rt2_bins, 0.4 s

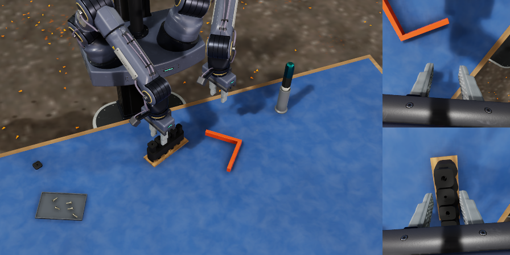R 524 -91 98, -1 0 -100, -92 -40 1, 39. L 470 141 162, -2 5 -100, -91 -41 0, 38. Base. Camera 1579 -388 1469, -59 23 -77, 35 94 1

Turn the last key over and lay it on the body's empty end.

0 116 76 143 128 128 129 154 128 128 128 128 128 128 167 128 128 128
